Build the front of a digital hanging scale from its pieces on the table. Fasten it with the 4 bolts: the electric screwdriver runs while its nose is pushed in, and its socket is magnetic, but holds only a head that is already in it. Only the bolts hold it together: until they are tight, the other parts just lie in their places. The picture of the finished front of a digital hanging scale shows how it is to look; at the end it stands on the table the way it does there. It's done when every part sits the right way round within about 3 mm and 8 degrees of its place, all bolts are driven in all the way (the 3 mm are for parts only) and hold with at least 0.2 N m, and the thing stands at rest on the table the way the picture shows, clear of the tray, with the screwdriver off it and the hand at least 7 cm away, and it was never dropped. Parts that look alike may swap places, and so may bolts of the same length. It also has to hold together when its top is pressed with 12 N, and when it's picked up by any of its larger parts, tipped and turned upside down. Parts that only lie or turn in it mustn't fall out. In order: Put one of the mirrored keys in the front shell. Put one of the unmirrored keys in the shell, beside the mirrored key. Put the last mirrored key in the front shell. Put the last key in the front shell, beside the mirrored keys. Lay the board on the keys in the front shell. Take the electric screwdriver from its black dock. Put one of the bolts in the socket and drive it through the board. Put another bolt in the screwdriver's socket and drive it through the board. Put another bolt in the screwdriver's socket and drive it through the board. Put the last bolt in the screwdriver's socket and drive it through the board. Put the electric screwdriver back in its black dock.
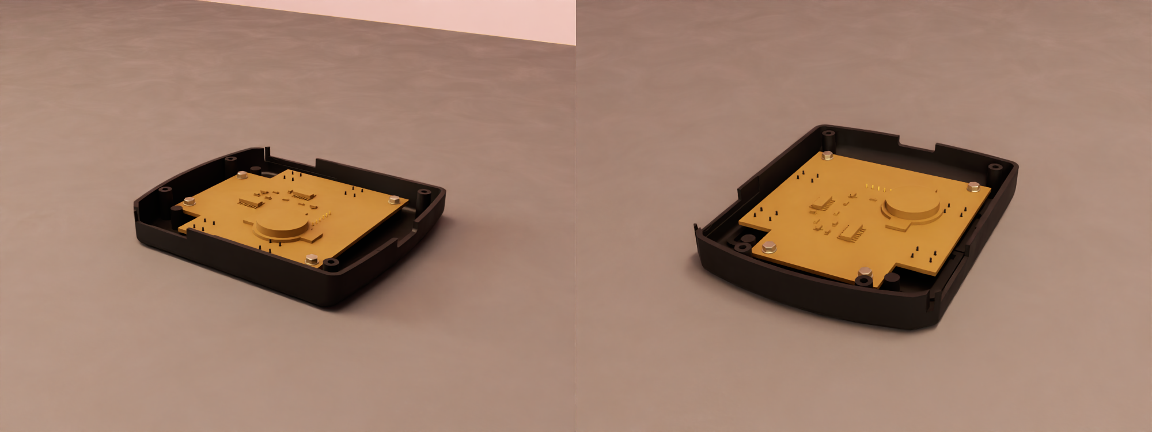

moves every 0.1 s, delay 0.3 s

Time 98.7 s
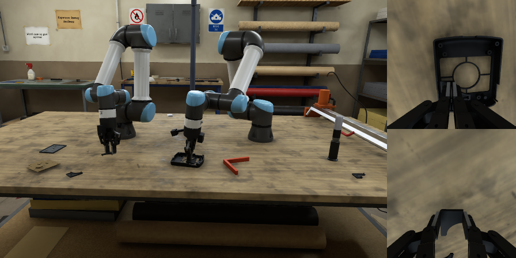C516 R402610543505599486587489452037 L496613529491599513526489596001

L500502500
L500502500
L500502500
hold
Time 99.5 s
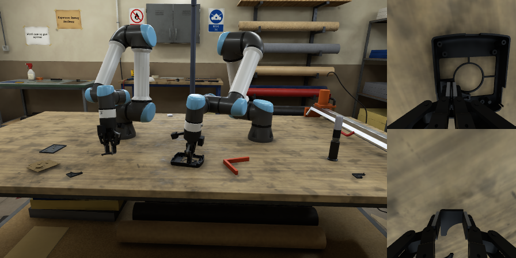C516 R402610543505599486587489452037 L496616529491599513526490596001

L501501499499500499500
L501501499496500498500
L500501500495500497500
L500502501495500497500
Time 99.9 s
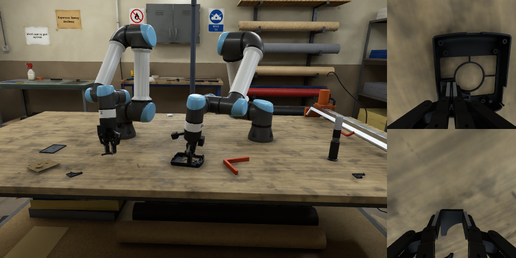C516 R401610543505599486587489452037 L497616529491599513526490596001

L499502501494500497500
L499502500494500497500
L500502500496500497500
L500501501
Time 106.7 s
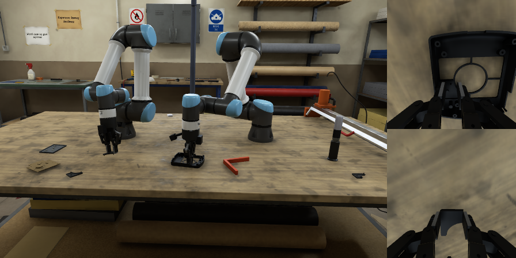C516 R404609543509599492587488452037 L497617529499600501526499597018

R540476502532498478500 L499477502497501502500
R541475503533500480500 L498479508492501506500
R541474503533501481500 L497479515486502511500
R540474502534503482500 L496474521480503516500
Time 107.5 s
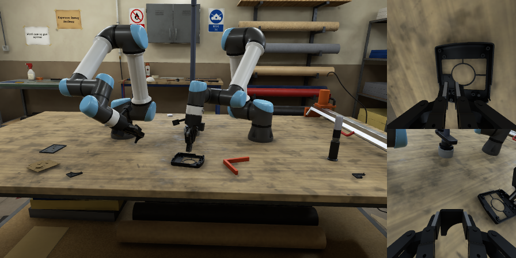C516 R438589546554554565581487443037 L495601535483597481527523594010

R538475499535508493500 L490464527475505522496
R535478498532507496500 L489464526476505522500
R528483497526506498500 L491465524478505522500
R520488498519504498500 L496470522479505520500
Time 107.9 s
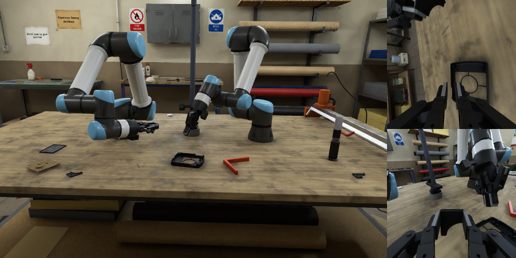C516 R456578546565507576575508435037 L491585547454574450519563576014

R513493498512503499500 L496479515483504516500
L491490503491502510500
R501500500502501500500 L487499493
L488503490499501501500
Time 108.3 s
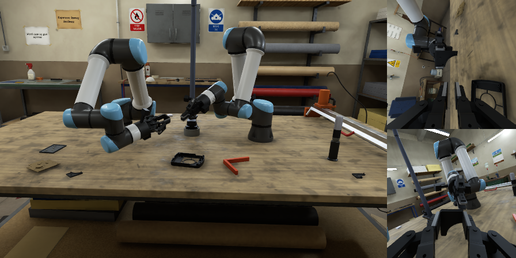C516 R468570545570478568571531436037 L488570558433536435500587549011

L491503492
hold
L499500499
hold
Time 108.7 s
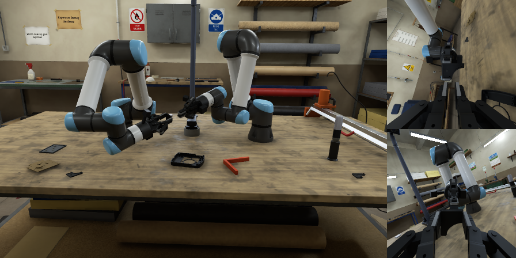C516 R470569545571474565570534437037 L484568557430526434494591542011

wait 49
L499501499
L493502492500499500500
L486503485
L485504484500499499500
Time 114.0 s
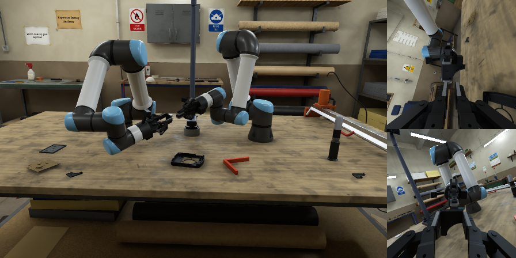C516 R470569545571474565570534437037 L483568556429525434494591541011

L489503488
L493502493
L496501497
L498501498
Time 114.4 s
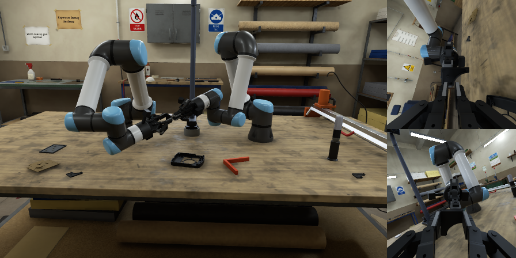C516 R470569545571475565570534437037 L478569551430526433494591541011

L499501498
L499500499
L499500500
hold
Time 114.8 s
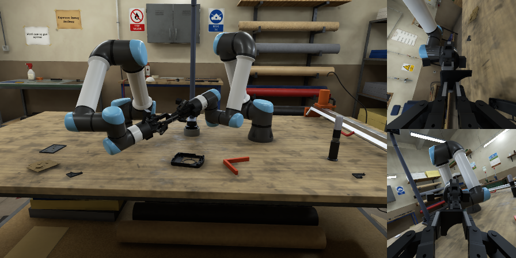C516 R470569545571475565570534437037 L476570549430526433494591541011

L500500500500500500497
hold
hold
hold
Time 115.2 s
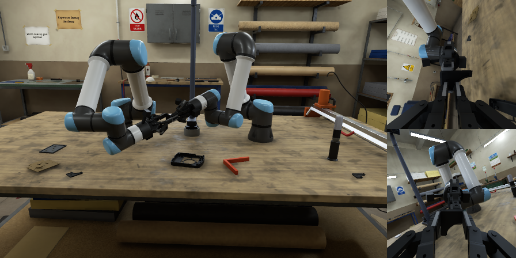C516 R470569545571475565570534437037 L476570549430526433494591541011

L500500500500500500493
hold
hold
hold
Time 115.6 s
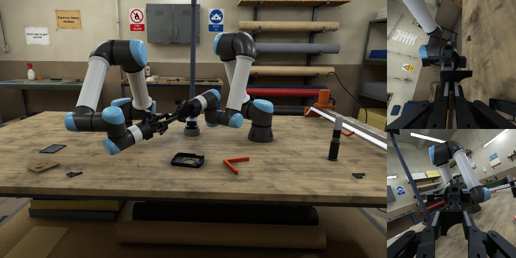C516 R470569545571474565570534437037 L476570549430526433494591541002

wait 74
R500500500500500500515
R500500500500500500509
R500500500500500500507
hold
hold
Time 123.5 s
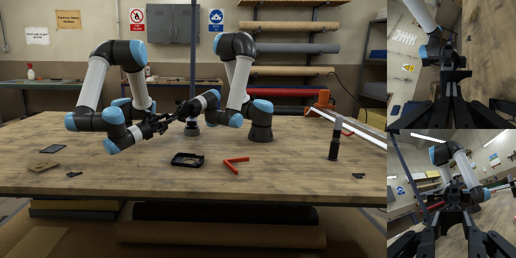C516 R470569545571474565570534437045 L476570549430526433494591541001

R497501498
R493502495
R489504490 L500504497503499497500
R484506485 L501510492509498492500
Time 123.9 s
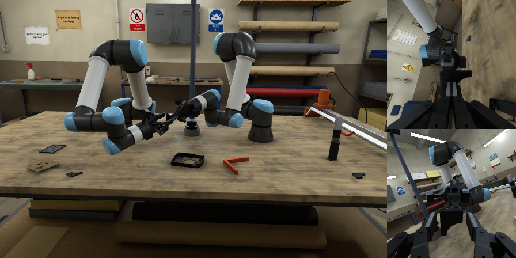C516 R470569545571474565570534437052 L476570549430526433494591541001

R479507484499498502500 L501517487516497486500
R476508488497497507500 L502522483522496480500
R469510490494495512500 L504525482526495477500
R460513488491493516500 L506526483527494476500
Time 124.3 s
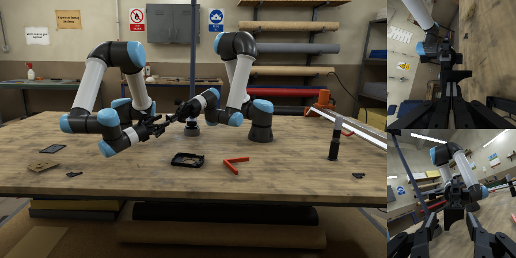C516 R465571541571474565570534437052 L476572547433533434498589546001

R455516485490494520500 L507525483526494476500
R454516485490496523500 L507524483526494476500
R454515485490497525500 L506524482526494476500
R454515485490499526482 L505524481525495476500
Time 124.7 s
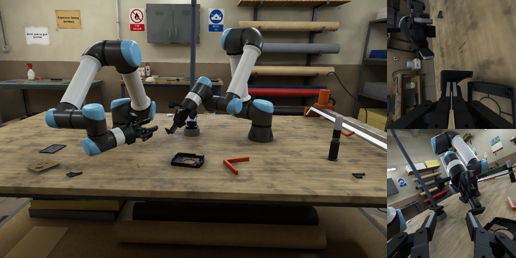C516 R451576535569491572568540439052 L477583539453572449517564575001

R455516485489502527500 L504522484523496478500
R453516484489505529460 L504520486521496480500
R453515484489508530500 L503515489516497485500
R453515483488510530500 L502510493511498490500
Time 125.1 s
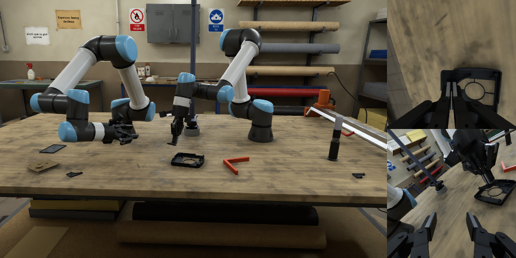C516 R431582528564525573555553435051 L479595531487597480525523594001

R453516483488513531500 L501506496507499494500
R455516484488516529500
R455515484487518529500 L500501500500500499500
R454514484486520529500 L500500500
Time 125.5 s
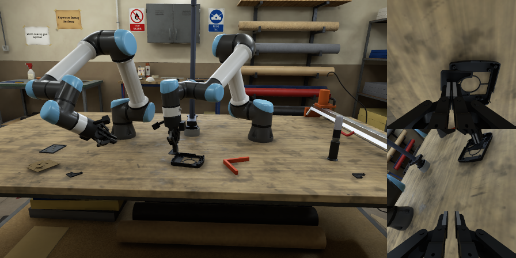C516 R410589521553561559522558421011 L481601526510599505522493597001

R455513485485522527500
R457512486485523524500
R461510487486522521500
R467510489487520519500
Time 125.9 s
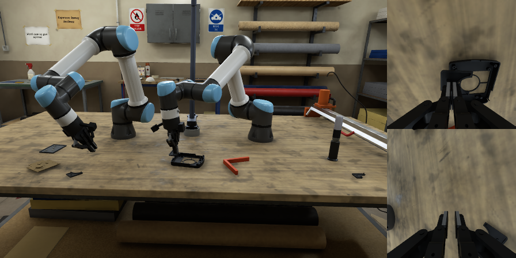C516 R390597513534588534477543413011 L481602525512599508522490597001

R473508491489516516500
R481505494492511511500
R489502497495506507500
hold
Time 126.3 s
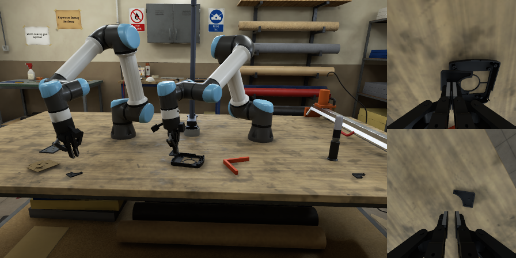C516 R373601507512599508440514421011 L481602525512599508522490597001

hold
hold
hold
R500500499
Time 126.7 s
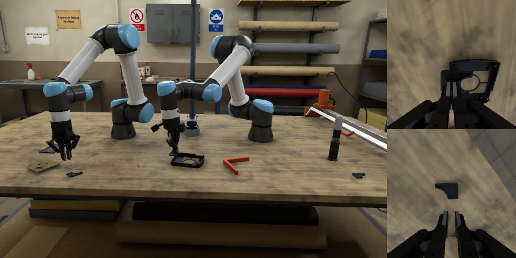C516 R367603505502600500431501428011 L481602525512599507522490597001

hold
hold
hold
hold
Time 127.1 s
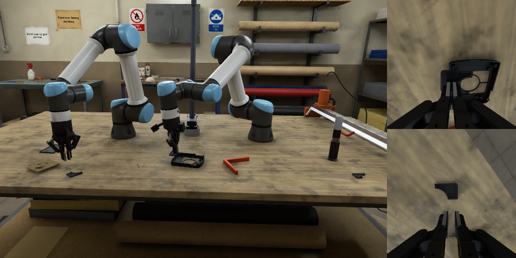C516 R367603505501600500431501427011 L481602525512599507522490597001

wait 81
L502501500
L509504503500498500500
L516508507500497499500
L520512509500497499500
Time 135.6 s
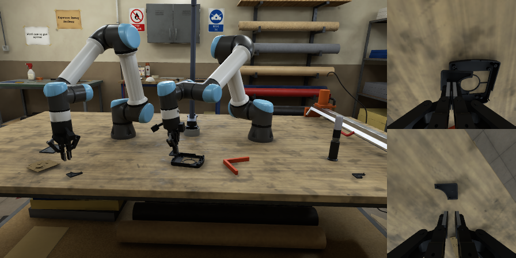C516 R367603505501600500431501427011 L481602525512599507522490597001

L520514509500497498500
L513514506500498499500
L507514503
L503514500
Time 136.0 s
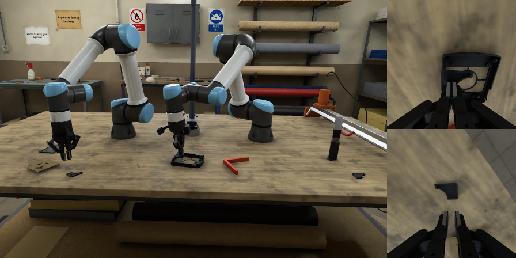C516 R367603505501600500431501427011 L488606528513599508518490598001

L501512499
L500508500
L500505500
L500504500
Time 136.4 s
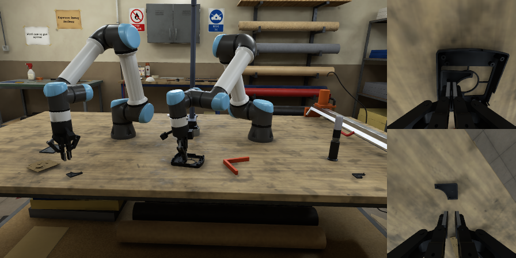C516 R367603505501600500431501427011 L491612530514599509516489598001

L500504500
hold
L500502501
L500502501
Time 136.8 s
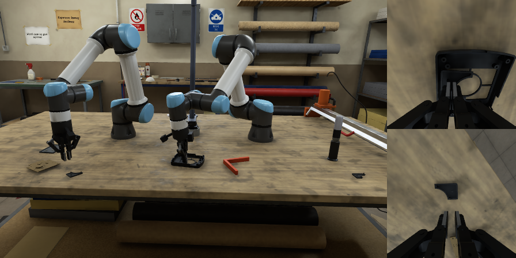C516 R367603505501600500431501427011 L491615530514599508516489598001

hold
L499500499
hold
L499500499
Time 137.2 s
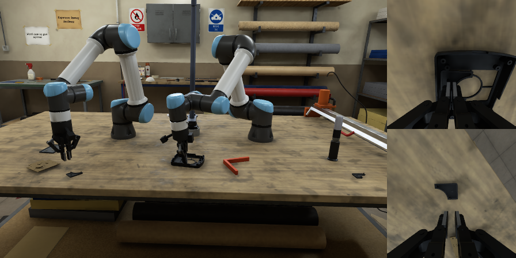C516 R367603505501600500431501427011 L491616530514599508516489598001

L499500499
L499501499499500502500
L499501500497500504500
L500501501497500505500
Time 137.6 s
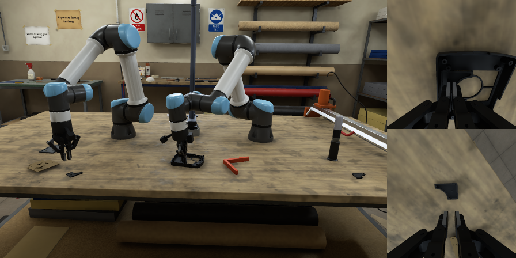C516 R367603505501600500431501427011 L490616529514599508516489598001

L501502501497500506500
L501503500497500506500
L501501500496500505500
hold
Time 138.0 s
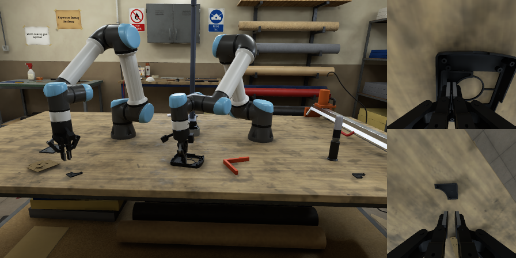C516 R367603505501600500431501427011 L490616530508600505517494598001

hold
hold
hold
hold
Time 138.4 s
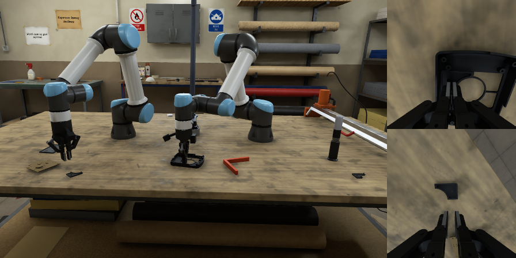C516 R367603505501600500431501427011 L491617530502600501517499599001

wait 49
R503507499
R507517497500498500500
R509522495500497500500
R509522495500498500500
R507519497500498500500
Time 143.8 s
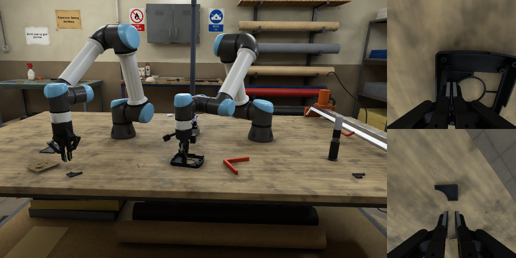C516 R368605505501600500432501427011 L491617530502600501517499599001

R503515499
R501510499
R500506499
R500503500
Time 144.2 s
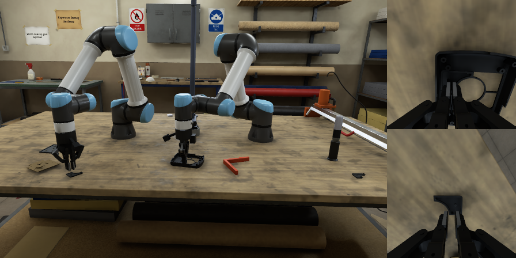C516 R372614503501600500434501425011 L491617530502600501517499599001

hold
R500501500
R500501499500500500497
R500501500
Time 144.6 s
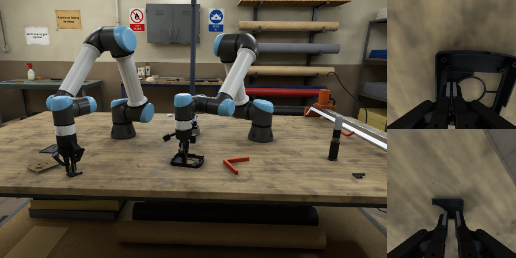C516 R372616503501600500434501425011 L491617530502600501517499599001

hold
R499500500500500500493
hold
hold
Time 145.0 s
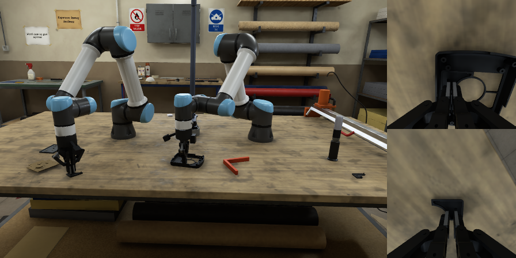C516 R372617503501600500434501425007 L491617530502600501517499599001

hold
R500497500
R500489500
R500482499
R500482499
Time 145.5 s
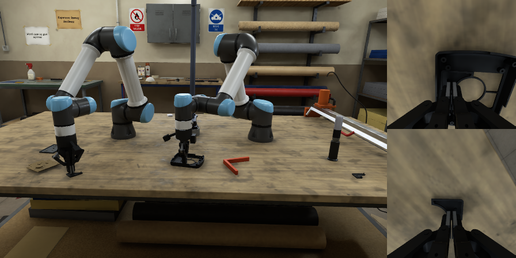C516 R372617503501600500434501425001 L491617530502600501517499599001

R500487500
R500494500
hold
hold
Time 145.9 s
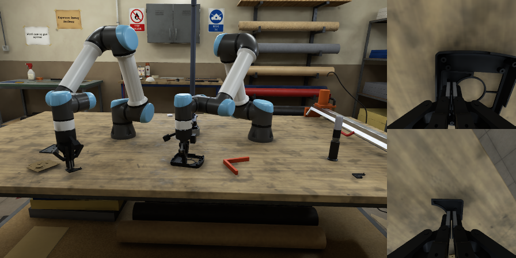C516 R372611503501600500434501425001 L491617530502600501517499599001

hold
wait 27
R501500501500499500500 L500500500500500500514
R509499505500492500500 L500500500500500500504
R519499511499484500500
